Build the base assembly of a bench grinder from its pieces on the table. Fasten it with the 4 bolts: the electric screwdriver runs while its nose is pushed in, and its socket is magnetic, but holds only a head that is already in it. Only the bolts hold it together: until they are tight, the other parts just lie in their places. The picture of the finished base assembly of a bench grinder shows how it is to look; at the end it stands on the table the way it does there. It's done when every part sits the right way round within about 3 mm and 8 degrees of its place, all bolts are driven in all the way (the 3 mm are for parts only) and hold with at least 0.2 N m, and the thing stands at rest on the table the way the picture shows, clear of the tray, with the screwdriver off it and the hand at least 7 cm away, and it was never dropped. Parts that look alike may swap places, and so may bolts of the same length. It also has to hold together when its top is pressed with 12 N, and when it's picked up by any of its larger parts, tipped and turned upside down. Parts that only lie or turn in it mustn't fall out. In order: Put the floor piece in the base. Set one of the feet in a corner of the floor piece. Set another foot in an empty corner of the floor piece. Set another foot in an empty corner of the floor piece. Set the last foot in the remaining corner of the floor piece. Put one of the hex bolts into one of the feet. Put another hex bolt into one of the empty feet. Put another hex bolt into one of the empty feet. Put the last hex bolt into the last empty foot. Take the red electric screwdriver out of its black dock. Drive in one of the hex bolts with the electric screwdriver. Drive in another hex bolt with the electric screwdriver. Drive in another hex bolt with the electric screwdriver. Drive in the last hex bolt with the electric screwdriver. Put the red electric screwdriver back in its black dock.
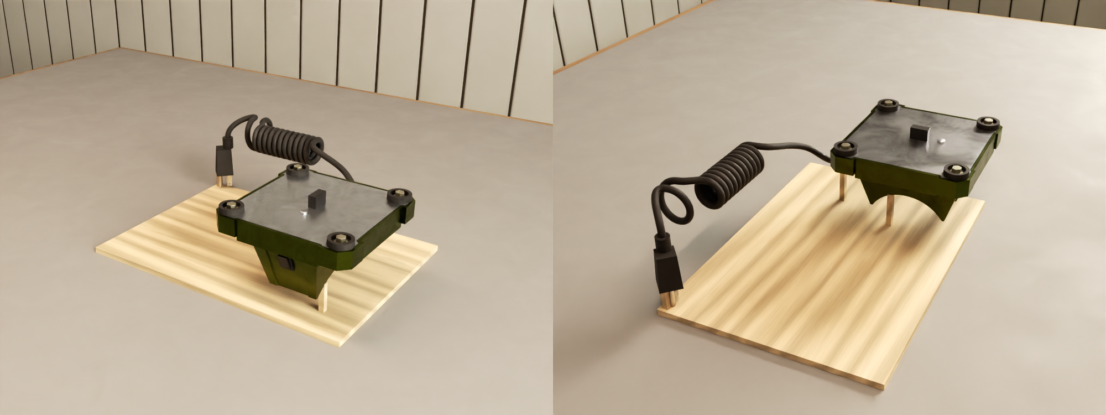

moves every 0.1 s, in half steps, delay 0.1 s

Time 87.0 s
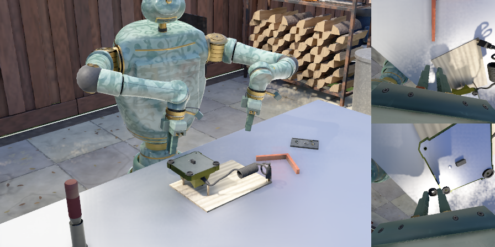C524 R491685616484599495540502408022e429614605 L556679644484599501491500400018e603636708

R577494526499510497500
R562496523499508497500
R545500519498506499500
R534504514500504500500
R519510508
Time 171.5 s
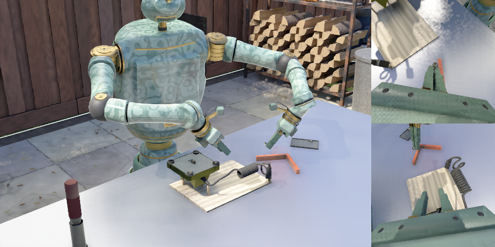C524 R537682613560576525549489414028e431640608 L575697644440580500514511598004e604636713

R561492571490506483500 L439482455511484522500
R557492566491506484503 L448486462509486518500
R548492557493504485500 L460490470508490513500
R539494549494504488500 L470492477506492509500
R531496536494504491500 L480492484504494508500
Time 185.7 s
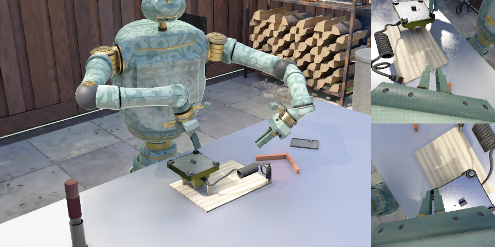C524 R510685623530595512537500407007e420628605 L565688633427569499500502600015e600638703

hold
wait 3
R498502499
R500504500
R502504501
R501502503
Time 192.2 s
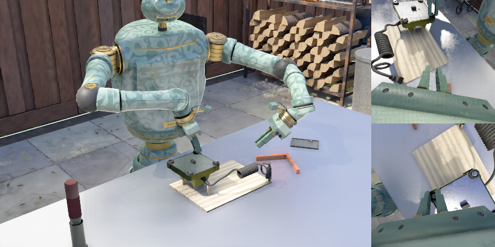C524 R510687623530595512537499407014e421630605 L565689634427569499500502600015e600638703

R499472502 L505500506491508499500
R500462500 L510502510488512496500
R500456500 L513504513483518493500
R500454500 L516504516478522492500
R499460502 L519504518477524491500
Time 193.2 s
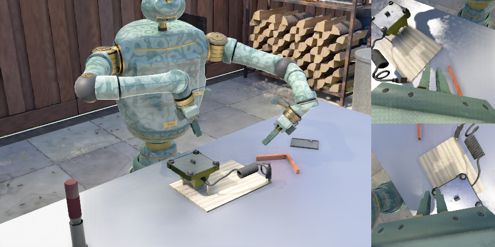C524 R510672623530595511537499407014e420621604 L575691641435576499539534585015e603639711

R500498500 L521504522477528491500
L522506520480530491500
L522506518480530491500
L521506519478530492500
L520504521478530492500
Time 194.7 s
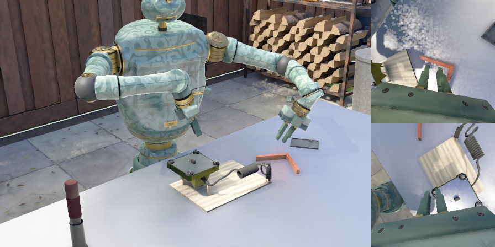C524 R510672623530595512537499407014e420621604 L594696653454589500589546498019e606641726

L521504519484534491500
L522504520484532491500
L522506520484532491500
L521504519484534491500
L520504521487534491500
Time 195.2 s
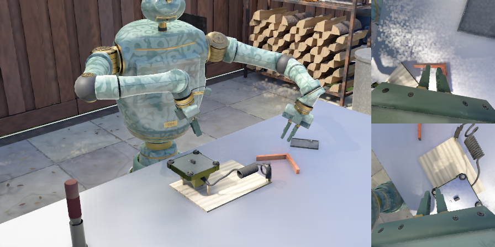C524 R510672623530595512537499407014e420621604 L599697657461592499586536464016e606641731

L520504521487534491500
L522504520487534491500
L524504519487536491500
L522504518488536492500
L521504519488534492500
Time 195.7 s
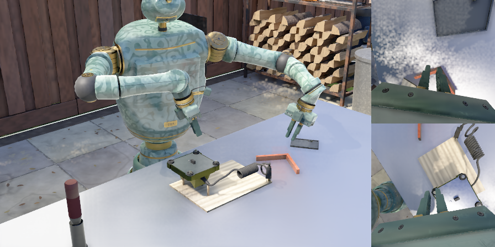C524 R510672623530595512537499407014e420621604 L604698661468595500571524434016e606640735

L522504520488534492500
L521506522490536490500
L522504520490536490500
L522504520491536492500
L521502519491534492500
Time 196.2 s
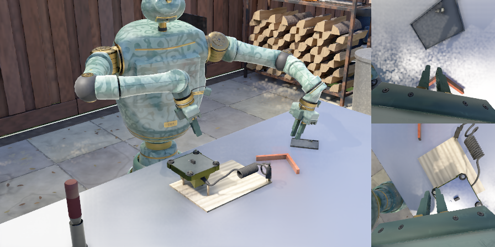C524 R510672623530595512537499407014e420621604 L609699666475597500547511412016e606639740

L520502521491534492500
L521504522491536492500
L521506522493538493500
L522504520494536491504
L521504519494536491500
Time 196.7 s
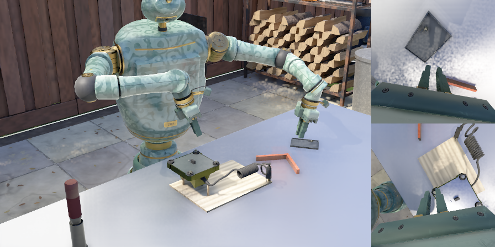C524 R510672623530595512537499407014e420621604 L614700671483598500515502401020e606638744

L521504519494536491497
L521504519494536491500
L521504519496536492500
L522502520496536492507
L522502520496536492500
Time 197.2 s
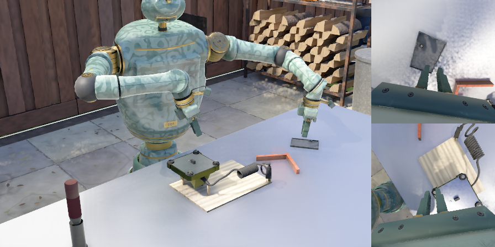C524 R510672623530595512537499407014e420621604 L619701677490599499481498402020e605636748

L521502519496538492500
L521504519498538492500
L521502519498536492500
L522504520498534492500
L519504518497532493500
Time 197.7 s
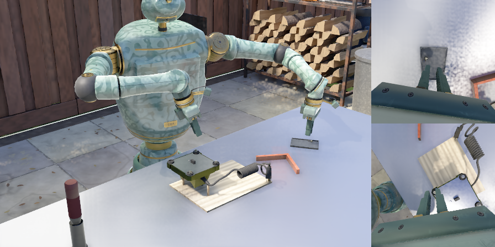C524 R510672623530595512537499407014e420621604 L624702682497600499449498414017e605634752

L516502516499526494504
L512502511501520496500
L509506508501516496497
L505510506499510497500
L502512504
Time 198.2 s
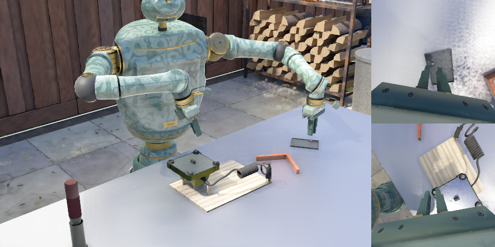C524 R510672623530595512537499407014e420621604 L627704686501600499434500424018e605633753

L502510501
L500504500500500500500
hold
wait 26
L499506502
L499516502
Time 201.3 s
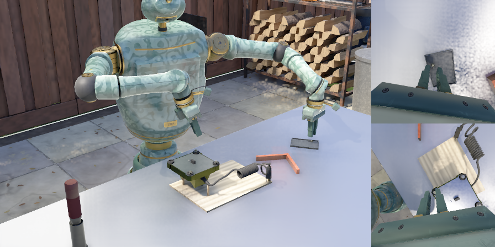C524 R510672623530595512537499407014e420621604 L627705686501600499434500425018e605633753

L499522502
L499524502
L501522503
L501516503
L500508500
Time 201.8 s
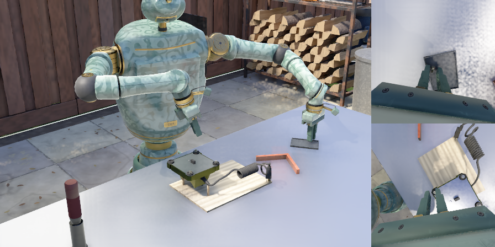C524 R510672623530595512537499407014e420621604 L627711686500600499434500425018e605636752

hold
hold
L499498502500500500482
hold
hold
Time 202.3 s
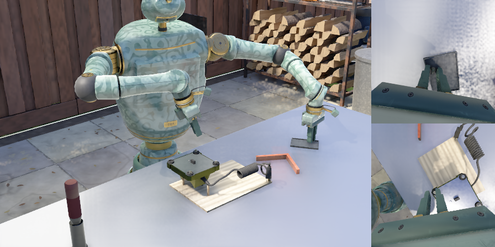C524 R510672623530595512537499407014e420621604 L627712686500600499434500425011e605636752

L500500500
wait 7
L497492498
L495486494
L495490487
L492498480
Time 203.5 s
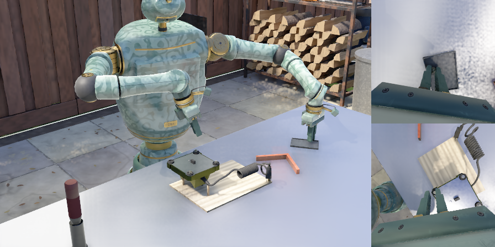C524 R510672623530595512537499407014e420621604 L626710685501600499434500425011e605636752

L494506484
L498508492
hold
hold
L499500502
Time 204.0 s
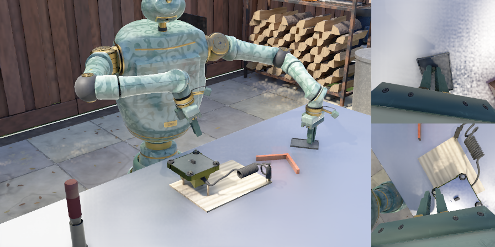C524 R510672623530595512537499407014e420621604 L626712682500600499434500425011e605639750

hold
hold
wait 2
Le504486498
Le505476496
Le505476496
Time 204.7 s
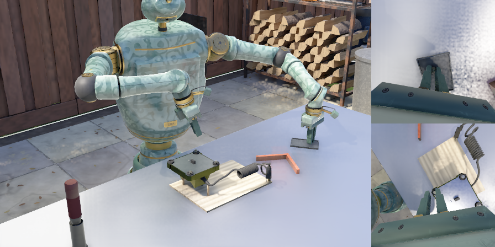C524 R510672623530595512537499407014e420621604 L626712682501600499434500425011e605636749

Le505480496
Le505482496
Le503482495
R499498502 Le503482495
hold
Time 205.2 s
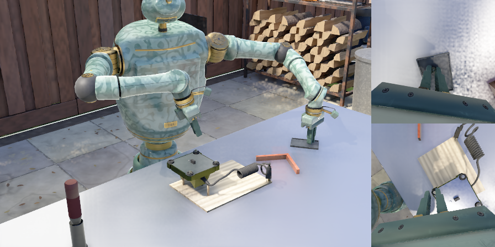C524 R510671623530595512537499407014e420621604 L626712682500600499434500425011e606631748

Le503484495
hold
Le502480494
hold
Le501480491
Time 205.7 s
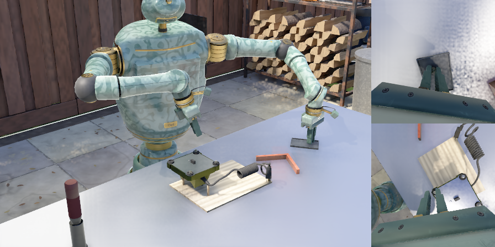C524 R510671623530595511537499407014e420621604 L626712682501600499434500425011e607627746

Re503506499
Le502490497
hold
hold
hold
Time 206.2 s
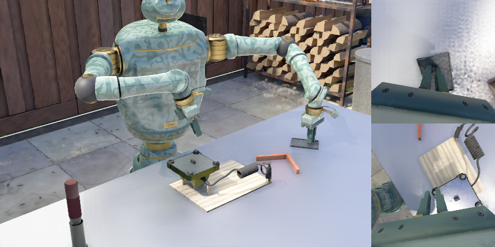C524 R510672623530595512537499407014e420622604 L626712682501600499434500425011e607625745

hold
hold
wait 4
L500498500500500500514
L500498500500500500506
hold
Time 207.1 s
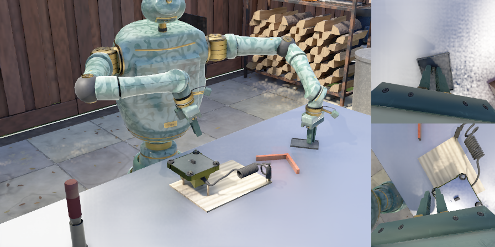C524 R510672623530595512537499407014e420622604 L626712682500600499434500425025e607625745

hold
L499498502
L499490502
L499482502
L495472504
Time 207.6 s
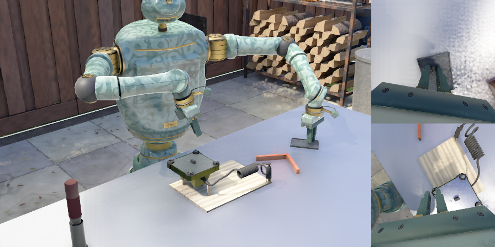C524 R510672623530595512537499407014e420622604 L626710682501600500434500425017e607625746

L491468506
L487476508
L484490509
L491500506
L496506502
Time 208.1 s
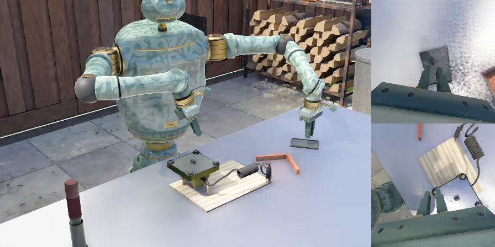C524 R510672623530595512537499407014e420622604 L623705684501600499434500425017e606624750

L500506500
hold
hold
hold
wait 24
L499500502498500499503
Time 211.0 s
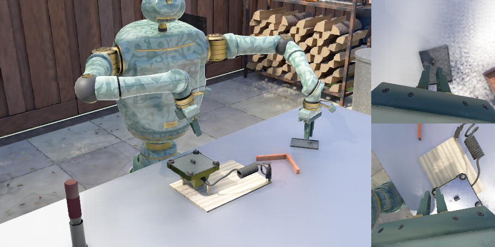C524 R510672623530595512537499407014e420622604 L623706684501600499434500425017e607624750

L499508502498502499500
L499516504500502500495
L499524504500502500500
L499526502500502500500
L499522502500502500500
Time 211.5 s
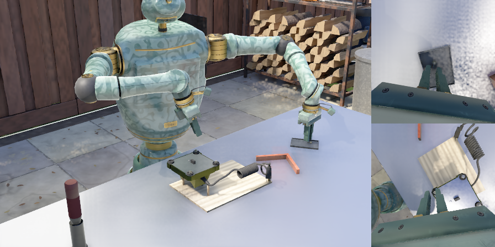C524 R510672623530595512537499407014e420622604 L623711685501600499433500426015e607625749

L499514502
L500506500
hold
hold
L500500500500500500485
hold
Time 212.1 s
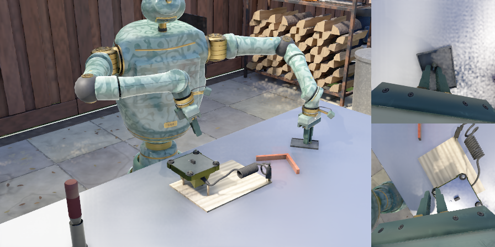C524 R510672623530595512537499407014e420622604 L623713685501600499432500426015e607626748

hold
hold
hold
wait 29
L499492502
L499482502
